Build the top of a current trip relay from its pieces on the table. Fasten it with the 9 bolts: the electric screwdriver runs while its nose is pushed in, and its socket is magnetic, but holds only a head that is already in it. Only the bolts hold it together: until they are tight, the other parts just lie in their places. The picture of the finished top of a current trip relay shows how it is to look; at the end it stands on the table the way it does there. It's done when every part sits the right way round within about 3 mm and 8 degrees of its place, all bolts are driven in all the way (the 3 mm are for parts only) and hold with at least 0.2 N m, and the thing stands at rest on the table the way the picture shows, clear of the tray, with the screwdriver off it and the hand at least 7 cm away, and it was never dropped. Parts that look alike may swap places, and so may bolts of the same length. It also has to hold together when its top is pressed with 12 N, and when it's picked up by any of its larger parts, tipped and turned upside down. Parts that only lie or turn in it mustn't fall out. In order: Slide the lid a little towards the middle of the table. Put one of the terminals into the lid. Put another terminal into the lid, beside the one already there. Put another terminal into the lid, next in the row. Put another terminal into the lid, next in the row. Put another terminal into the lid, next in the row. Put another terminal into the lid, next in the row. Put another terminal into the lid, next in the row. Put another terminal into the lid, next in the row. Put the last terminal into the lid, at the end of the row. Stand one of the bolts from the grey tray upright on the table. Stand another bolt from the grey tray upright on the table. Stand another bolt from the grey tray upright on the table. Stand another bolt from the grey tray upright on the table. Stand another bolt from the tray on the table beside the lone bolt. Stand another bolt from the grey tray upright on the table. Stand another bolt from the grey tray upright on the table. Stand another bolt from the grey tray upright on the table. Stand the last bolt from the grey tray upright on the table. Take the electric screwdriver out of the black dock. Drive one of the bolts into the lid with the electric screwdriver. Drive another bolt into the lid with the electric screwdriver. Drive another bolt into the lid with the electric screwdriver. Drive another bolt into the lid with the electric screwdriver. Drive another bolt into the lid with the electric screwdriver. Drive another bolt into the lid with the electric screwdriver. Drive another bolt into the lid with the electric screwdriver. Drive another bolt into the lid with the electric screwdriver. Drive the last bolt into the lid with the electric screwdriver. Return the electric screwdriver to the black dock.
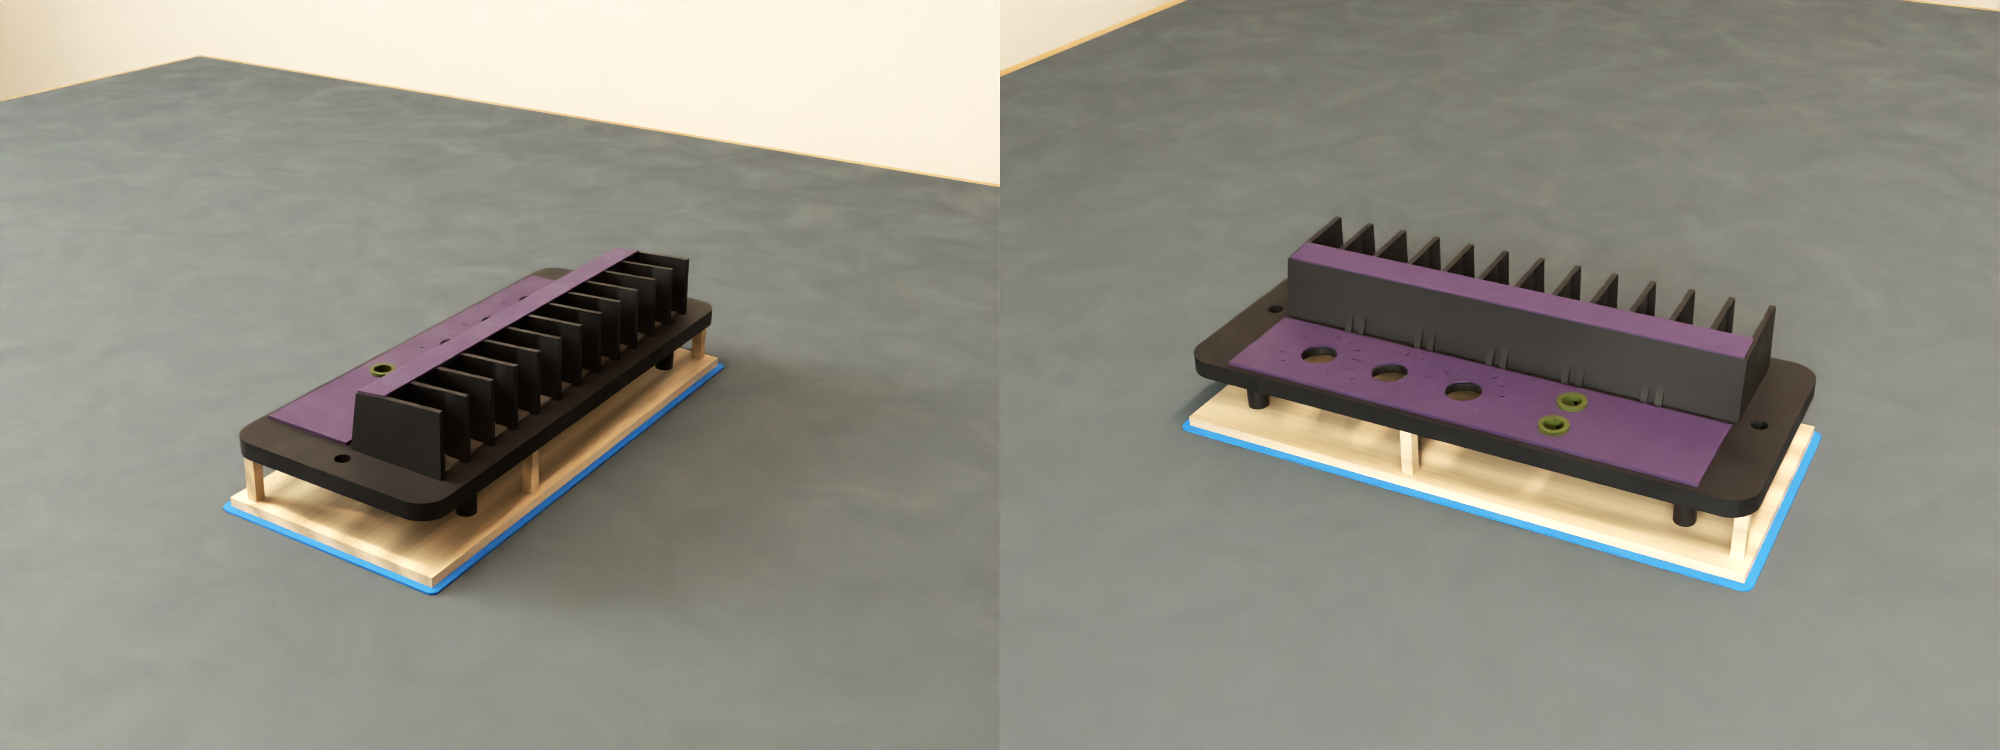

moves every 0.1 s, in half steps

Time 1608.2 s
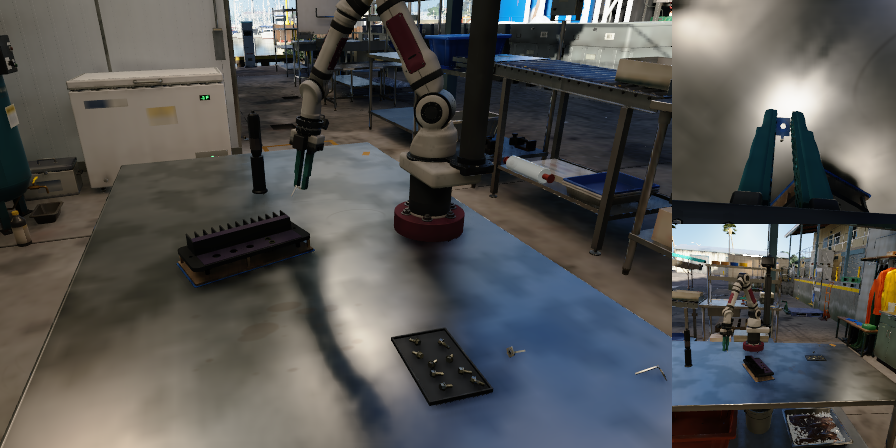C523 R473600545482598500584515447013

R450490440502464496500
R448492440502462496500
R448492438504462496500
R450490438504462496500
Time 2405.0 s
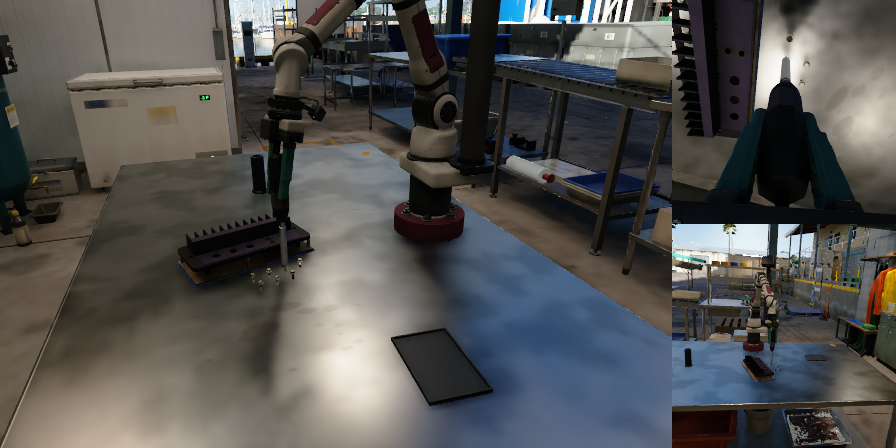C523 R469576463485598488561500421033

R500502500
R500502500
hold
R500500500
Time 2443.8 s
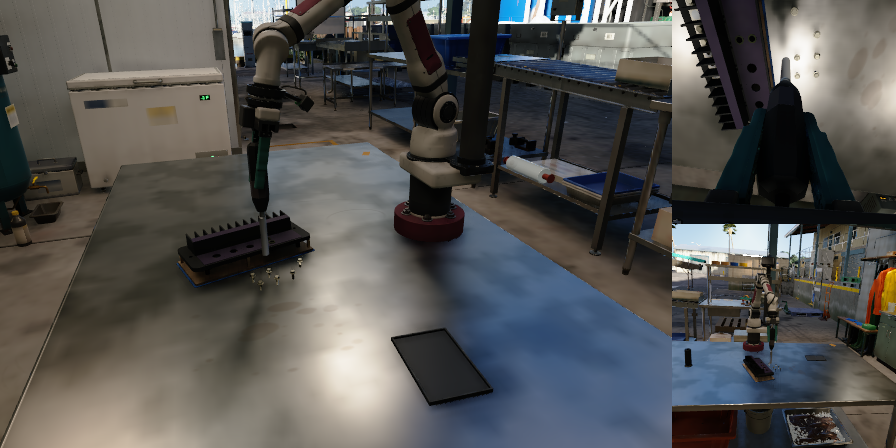C523 R459570463482598492539500408033

hold
hold
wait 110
R502500496500496500500
R504502490500492500500
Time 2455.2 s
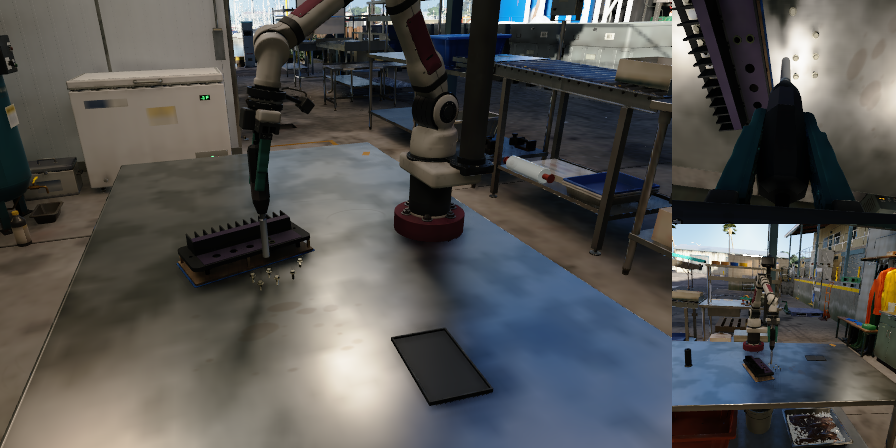C523 R459571463482598492539499408033

R505504484500490500500
R505506482500490500500
R505508486500490500500
R504508490500492500500
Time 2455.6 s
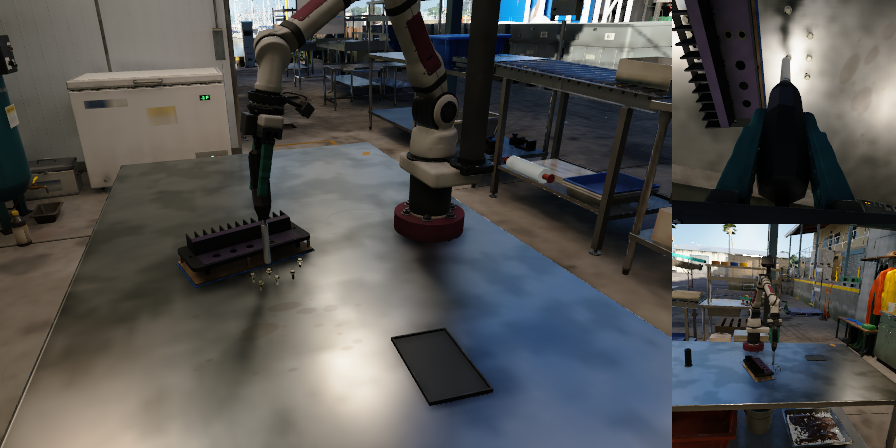C523 R460573459483598491547500412033

R502508494
R502506496
R502504498
R502502500
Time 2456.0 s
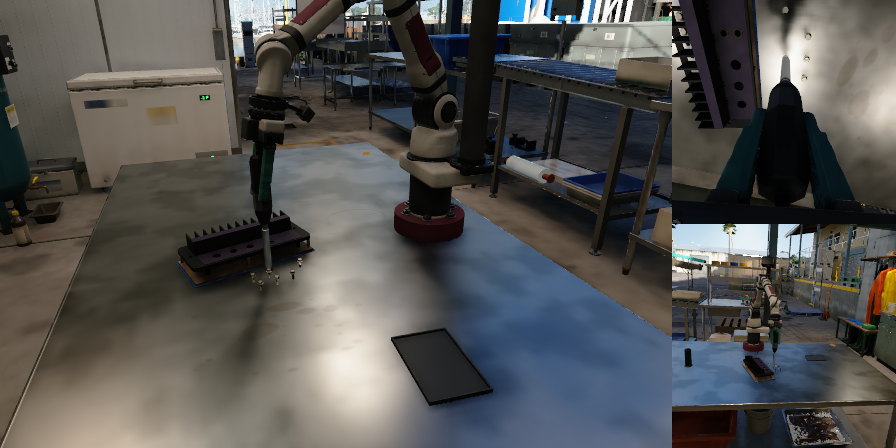C523 R461574458483598490548500412033

R500502502
hold
R500500502
hold
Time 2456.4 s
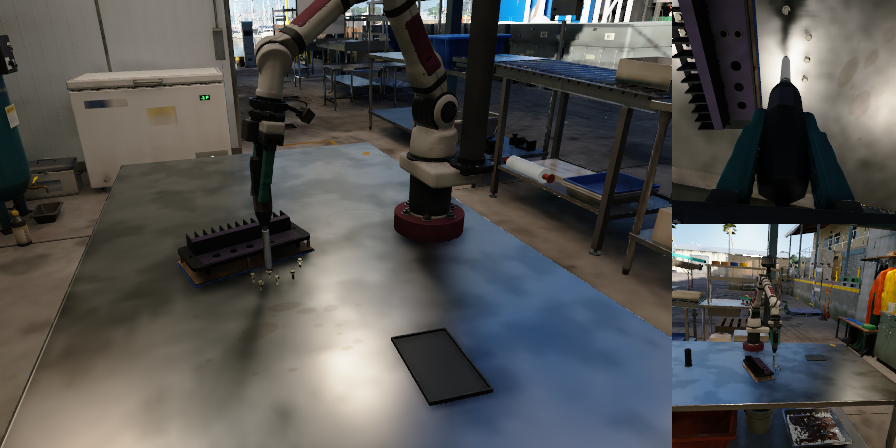C523 R461575458483598490548500412033

hold
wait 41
R500500500
R500504500
R500504500
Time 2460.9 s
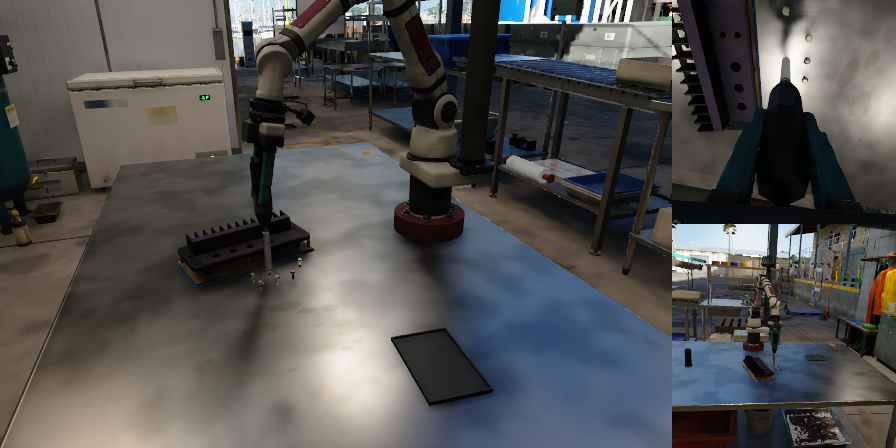C523 R461576458483598490548500412033

R500502500
R500502500
R500502500
hold
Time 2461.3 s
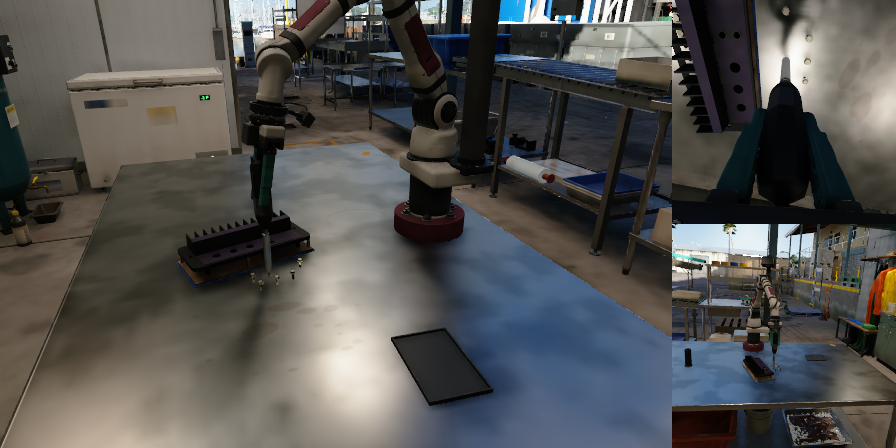C523 R461577458483598490548500412033

hold
hold
hold
hold
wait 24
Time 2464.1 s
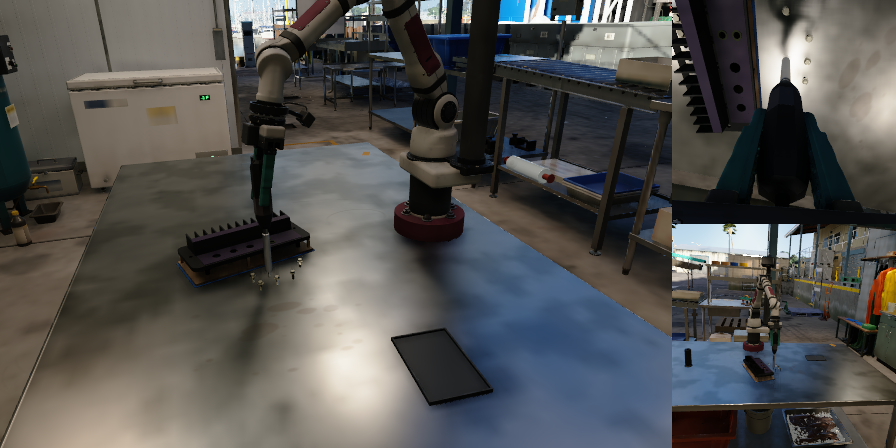C523 R461577458483598490548500412033

hold
hold
hold
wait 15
R500494500
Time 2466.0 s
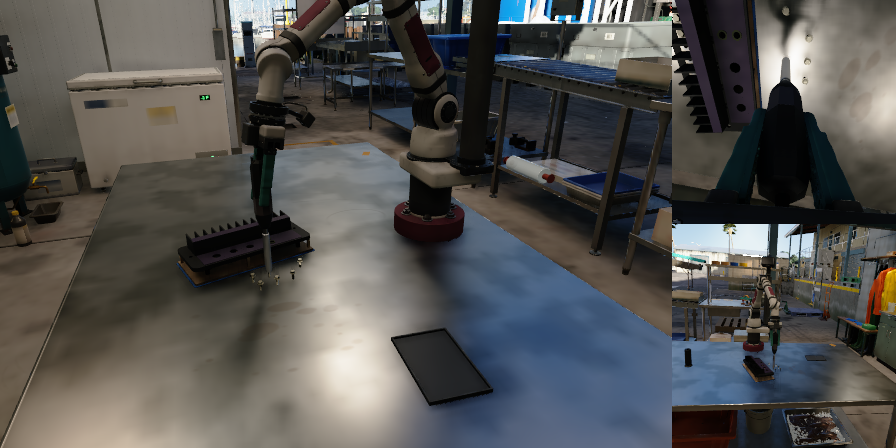C523 R461577458483598490548500412033

R500486500
R498476502
R496468506
R493460518
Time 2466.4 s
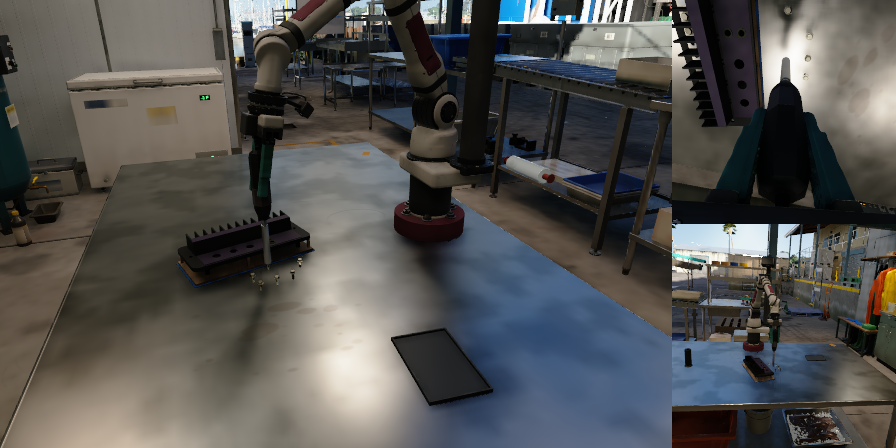C523 R460572459483598490548500412033

R487454535
R478456553
R472460565502500500500
R469464573
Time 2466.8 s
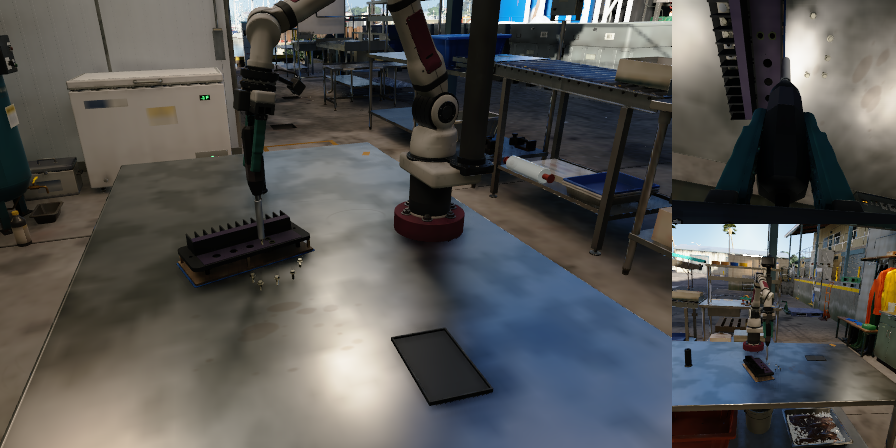C523 R455563471484598490548499412033

R467466575
R469472573
R470478565
R476486555
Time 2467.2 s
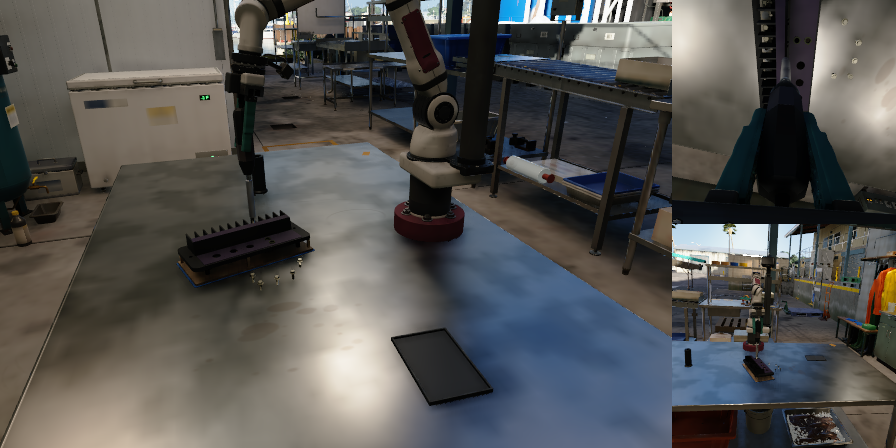C523 R449557486484598490548499412033

R480494547
R485502535
R489508522
R492512512
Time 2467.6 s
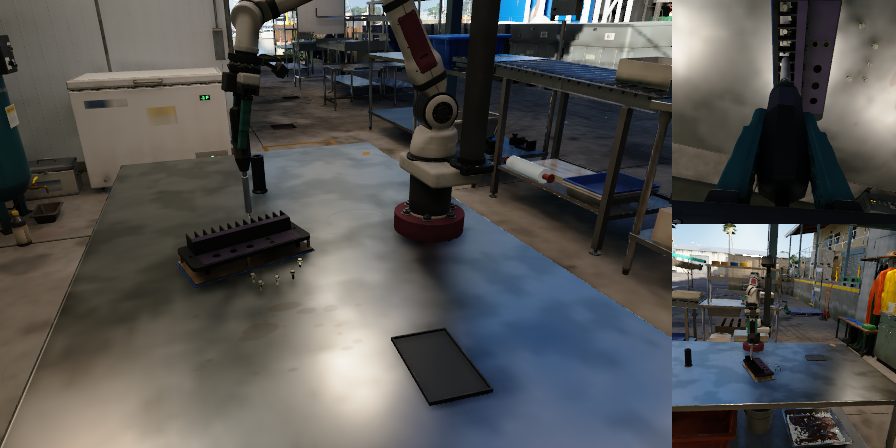C523 R446558492483598491548500412033

R496514506
R500512502
R502510500
R502506500
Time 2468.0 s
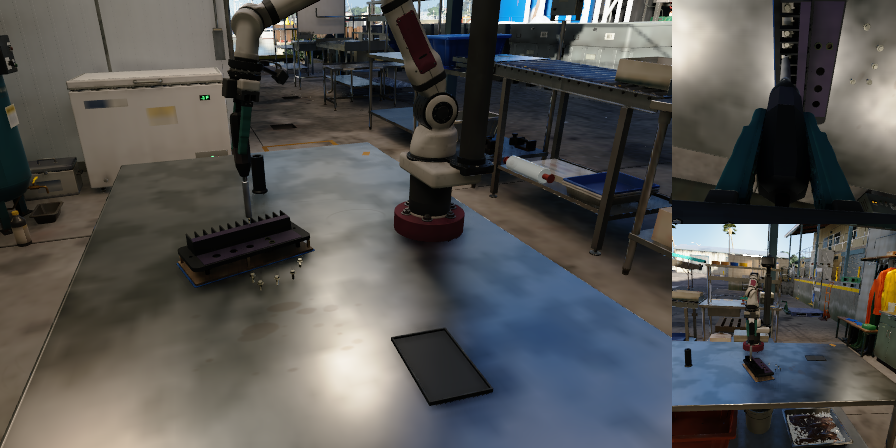C523 R446561493483598491548500412033

R500504500
R500502500
R500500500
hold
R500498500
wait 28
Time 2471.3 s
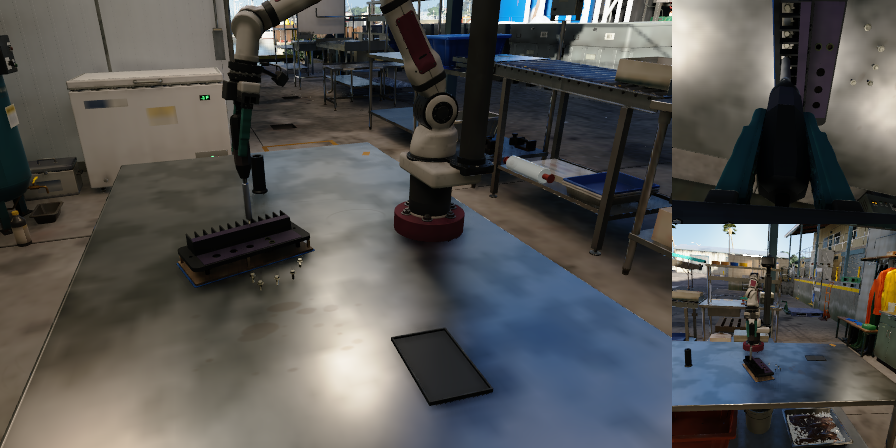C523 R446562493483598491548500412033

hold
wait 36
R500500500
hold
R498504498
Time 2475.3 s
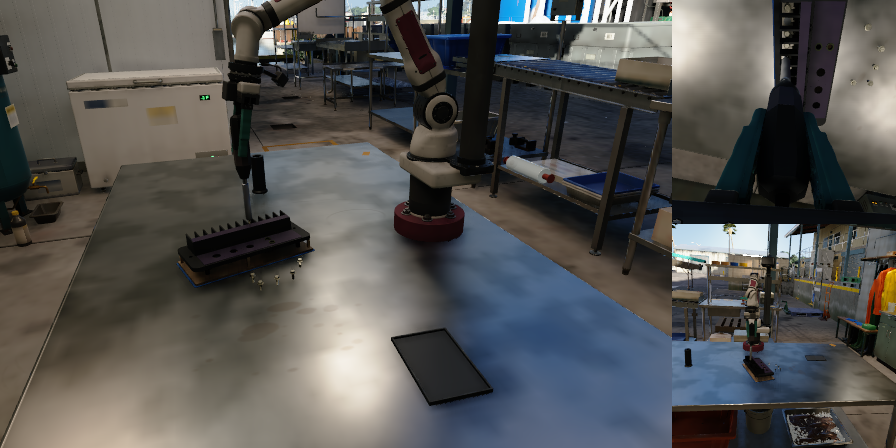C523 R446562493483598491548500412033

R498506498
R500508500
R502510500
R500510500
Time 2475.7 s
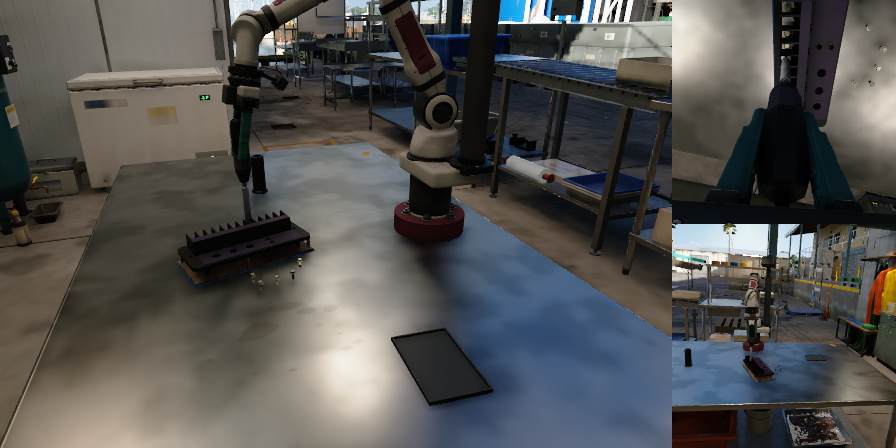C523 R446564492483598491548500412033

R500512500
R500512500
R502512500
R502504500
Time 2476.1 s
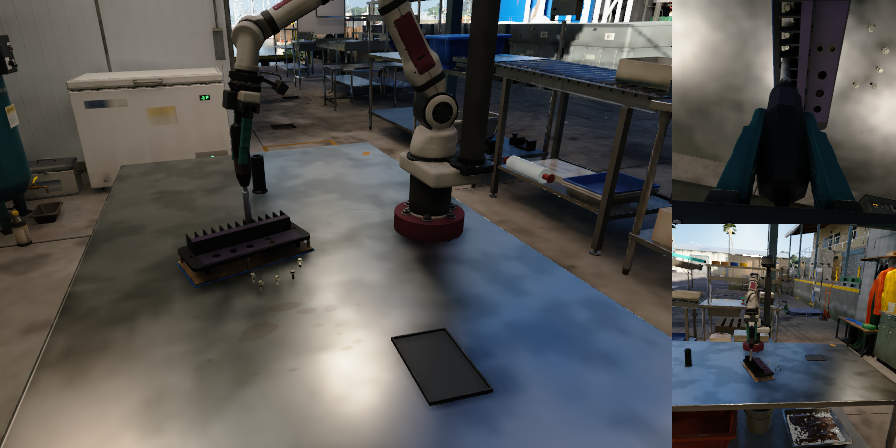C523 R446567492483598491548500412033

R500502502
R500504502
R500506502
R500506500
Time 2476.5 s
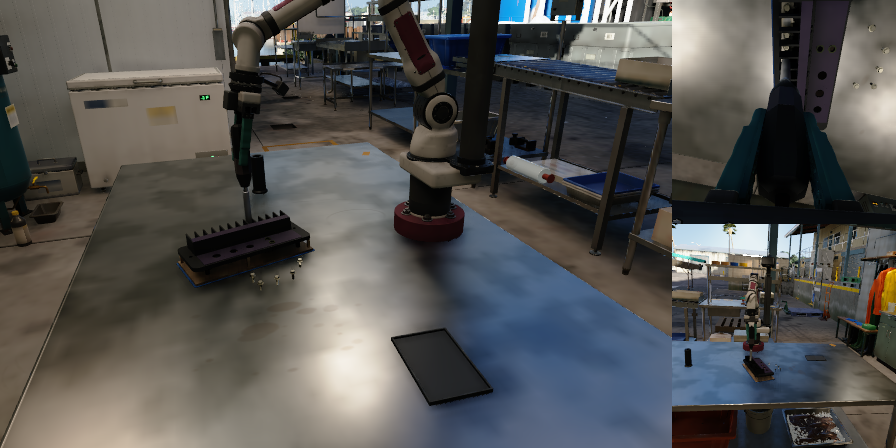C523 R446567493483598490548500412033

R500508500
R502508500
R502508500
R500508498
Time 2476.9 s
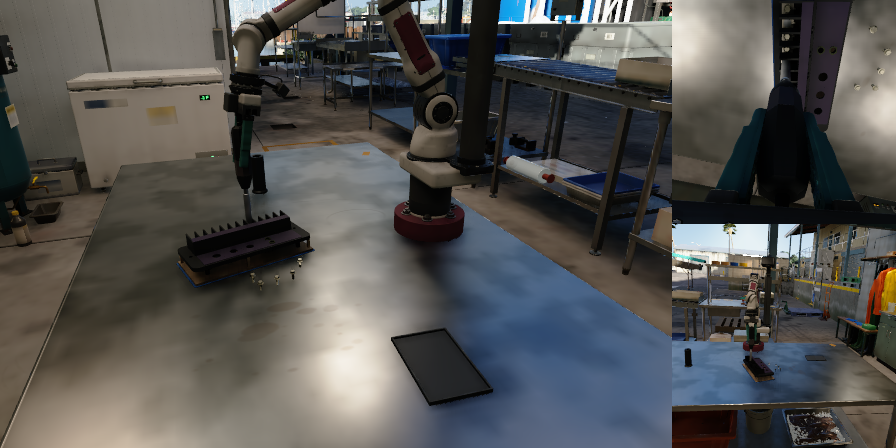C523 R446569492483598491548500412033

hold
hold
hold
hold
hold
hold
hold
R500498500
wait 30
R500500500
hold
R502502500
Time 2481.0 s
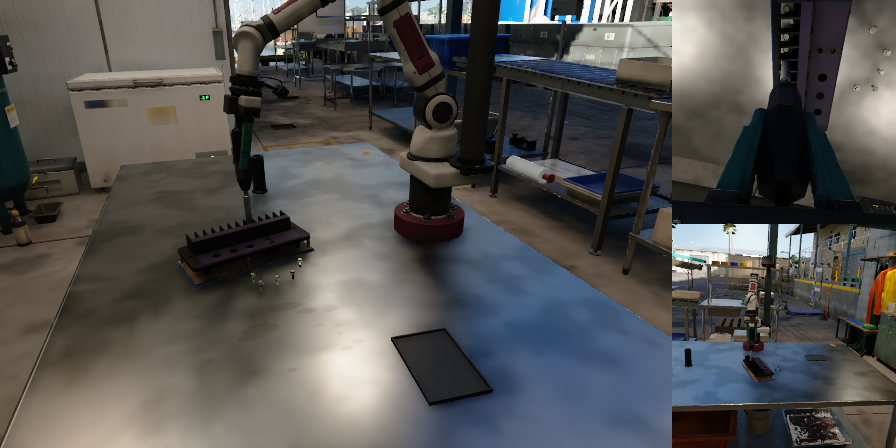C523 R446569492483598491548500412033

R502506500
hold
R500506500
R500508502
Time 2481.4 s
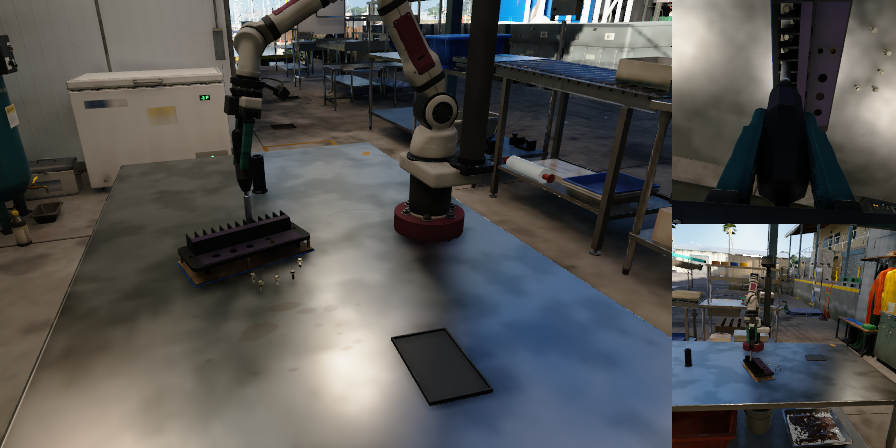C523 R446570492483598491548500412033

hold
hold
hold
R500506500
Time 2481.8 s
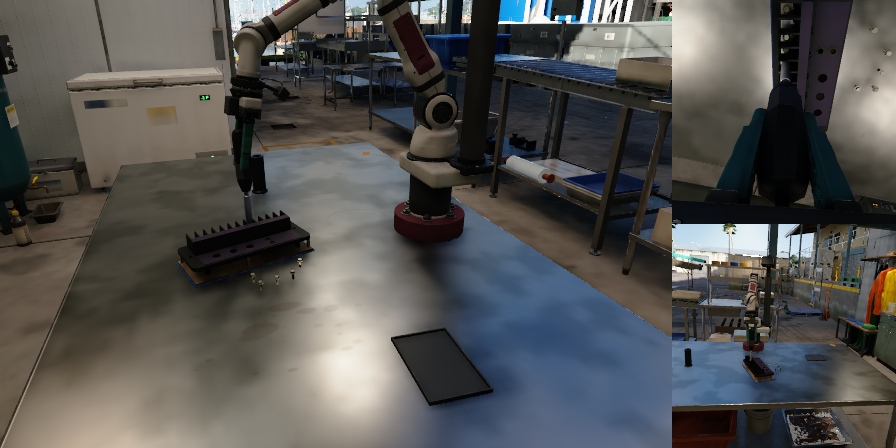C523 R446570492483598490548500412033

hold
R500508500
hold
hold
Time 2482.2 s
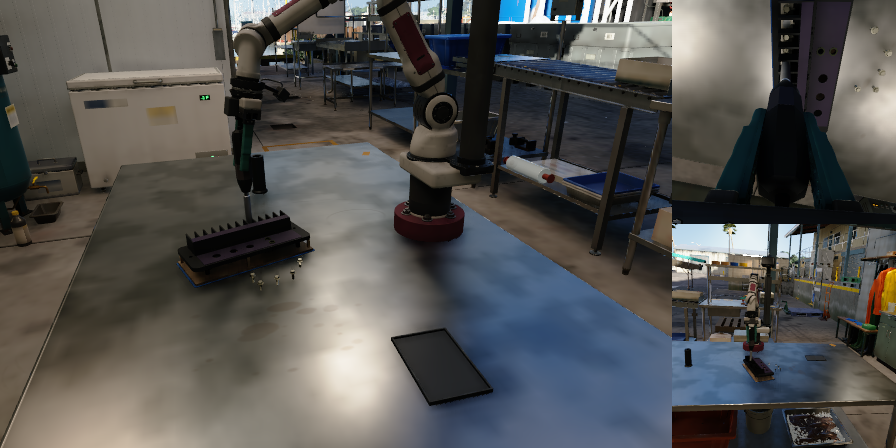C523 R446570492483598490548500412033

R502506498
hold
R500508500
hold
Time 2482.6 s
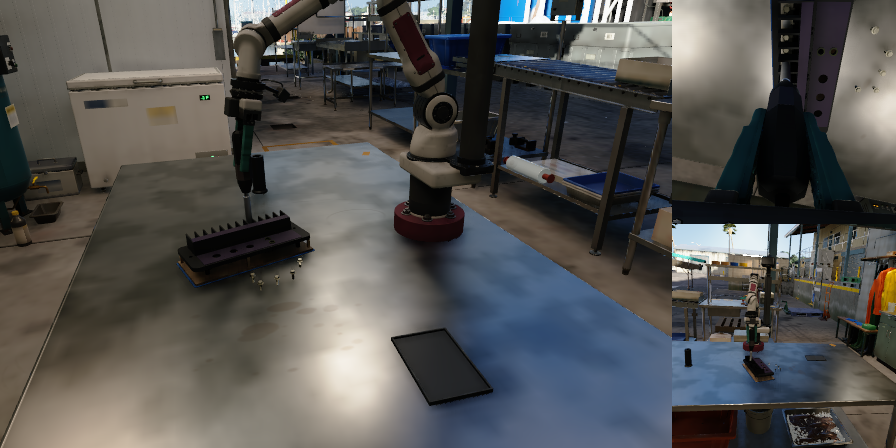C523 R446570492483598491548500412033

hold
hold
hold
hold
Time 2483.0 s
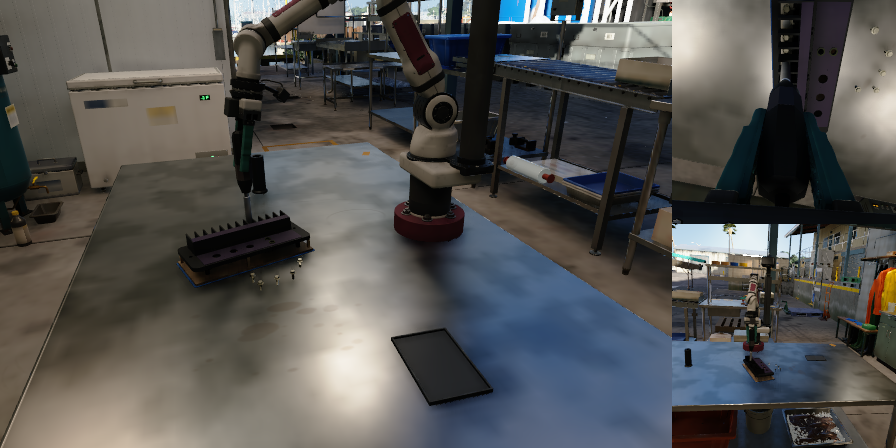C523 R446571492483598491548500412033

R500506498
hold
R500506500
R500508500
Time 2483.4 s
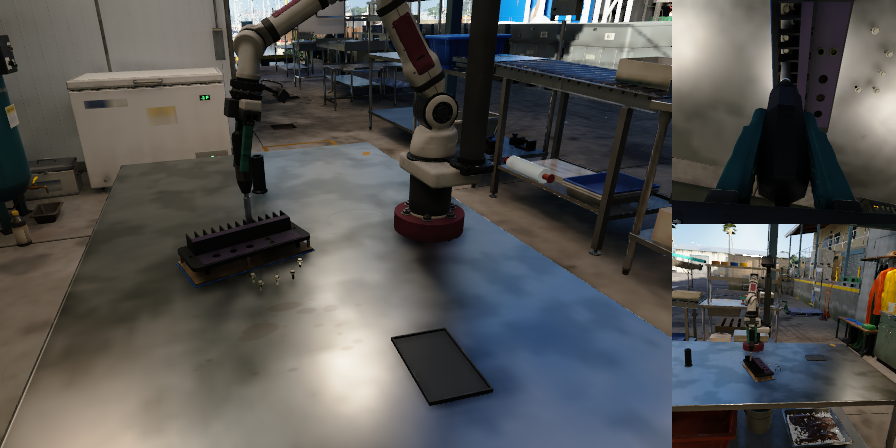C523 R446571492483598491548500412033

hold
hold
hold
hold
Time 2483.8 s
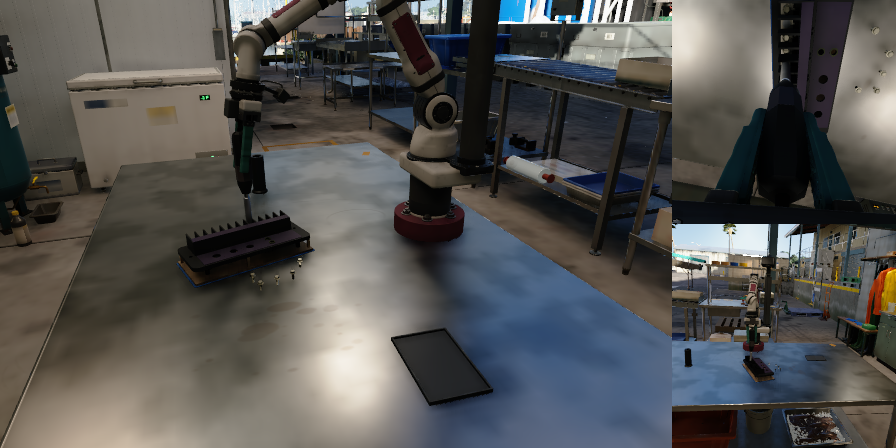C523 R446571492483598491548500412033

R500506500
R500508500
hold
R500506500
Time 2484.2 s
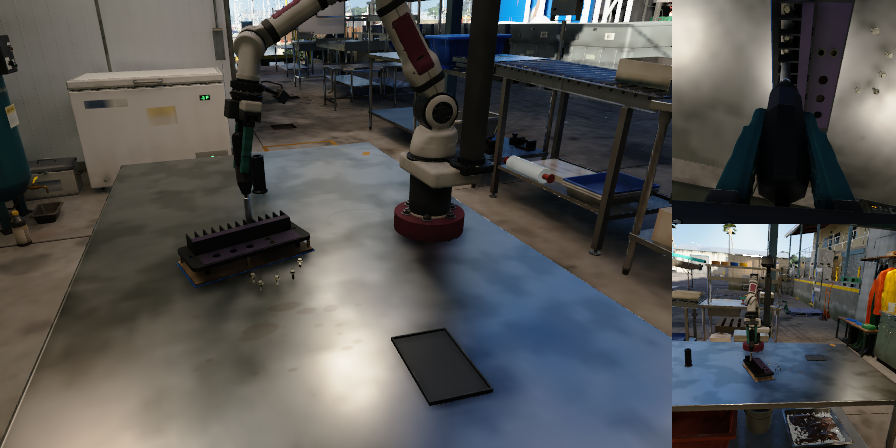C523 R446571492483598491549500413033

hold
hold
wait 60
R500504500
R500500500
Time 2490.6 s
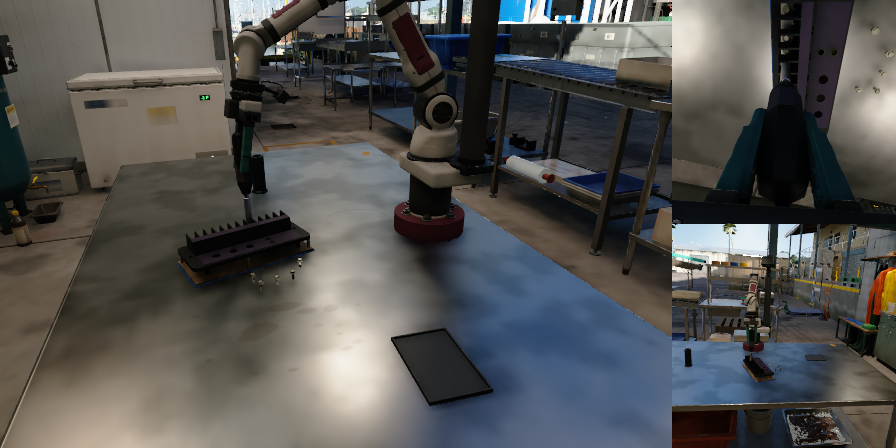C523 R446571492483598491548500412033

R500494500
R500486500
R500474500
R500458502
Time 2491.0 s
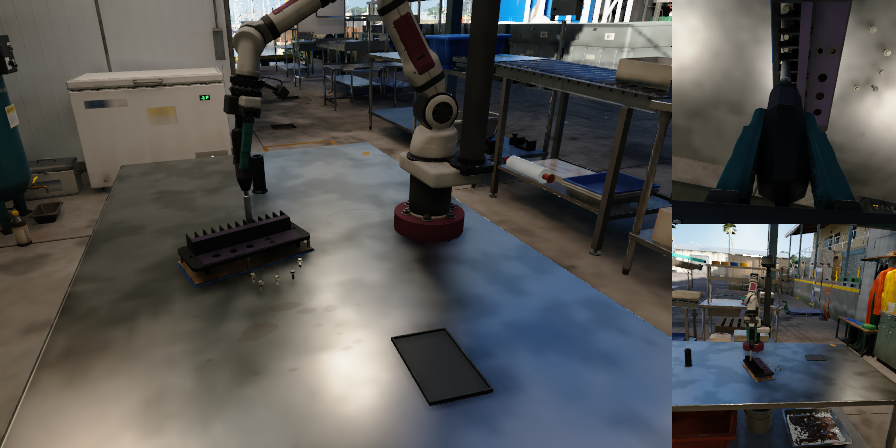C523 R446569492483598491548500412033

R502456492500504500500
R503464470500508500500
R508478448500512500500
R513502429500516500500
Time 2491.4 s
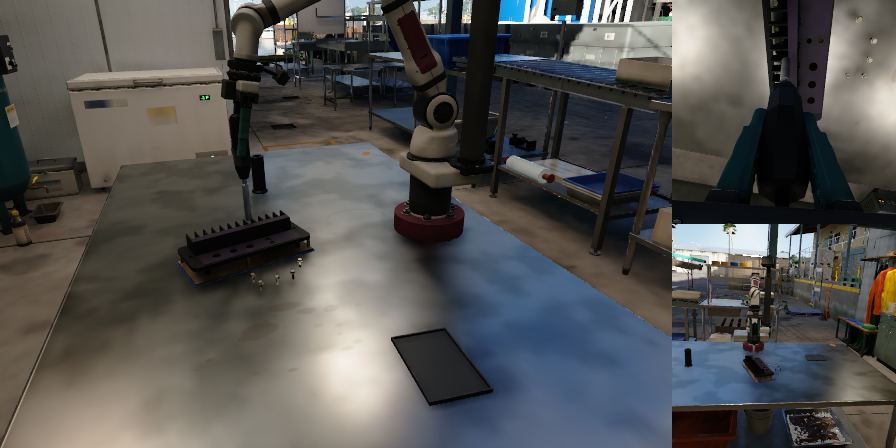C523 R447561486483598492543500410033

R515514421500520498500
R515516421498520500500
R515514427496516500500
R514514437498512500500
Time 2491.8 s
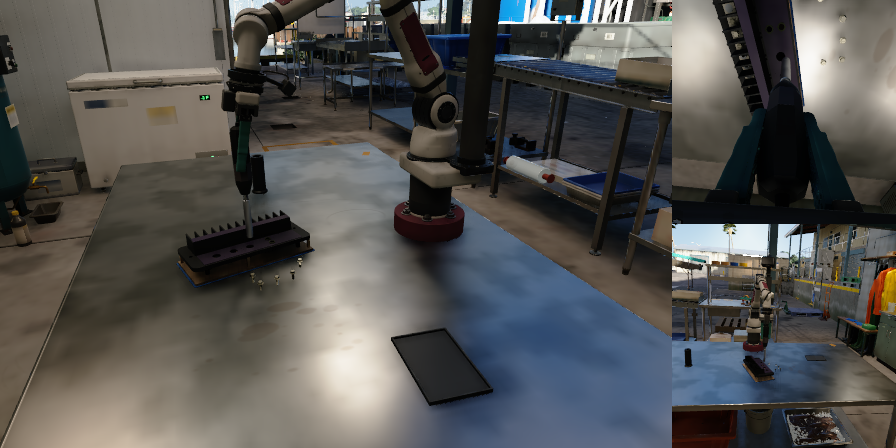C523 R450564472482598495531501405033

R512516449498510500500
R508516460498508500500
R505516472498506500500
R503514480
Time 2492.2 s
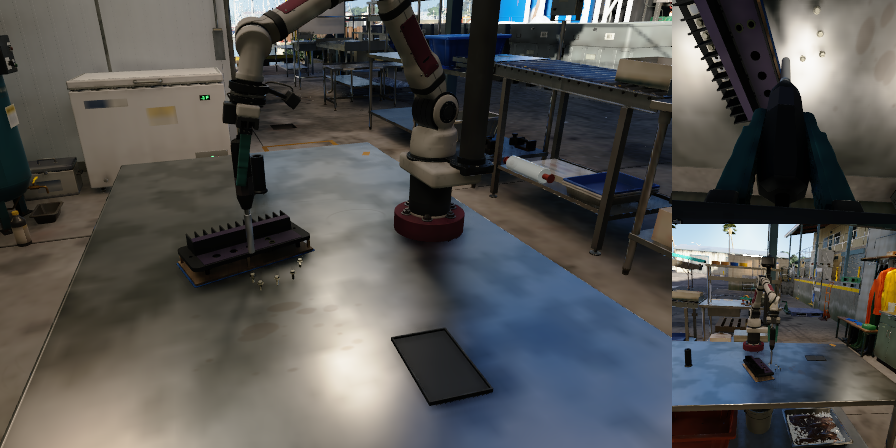C523 R452568461482598496524500403033

R501512486
R502508490
R502506494
hold
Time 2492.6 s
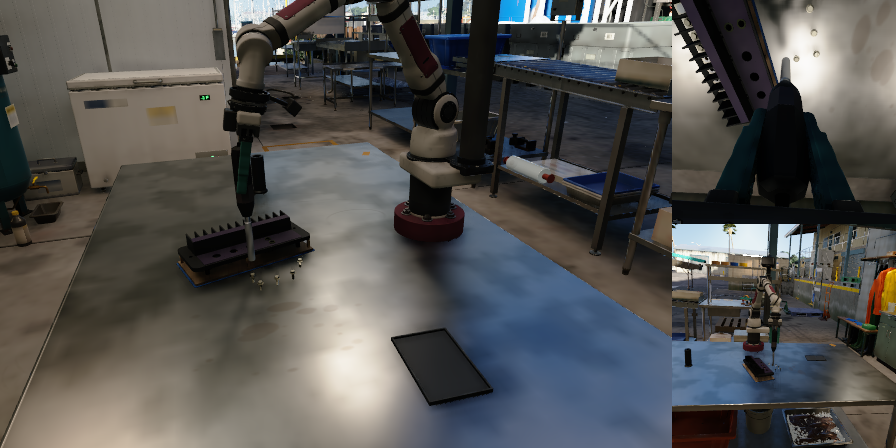C523 R452571459481598495524500403033

hold
hold
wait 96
R500498498500496500500
R500498496500490500500
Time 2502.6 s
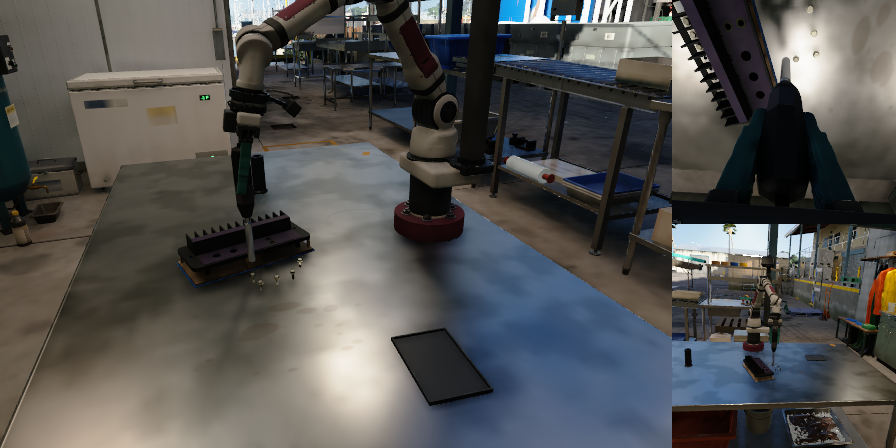C523 R452571458482598495526500403033

R502498494500484500500
R502500494500478500500
R502500492500470500500
R502502492500466500500
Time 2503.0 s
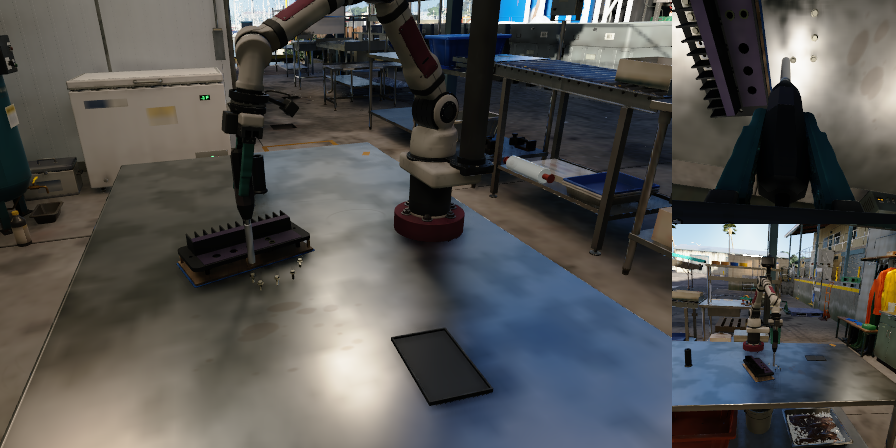C523 R453571457483598492544500410033

R502502492500464500500
R502502492500464500500
R502502490500464502500
R504502490500464502500
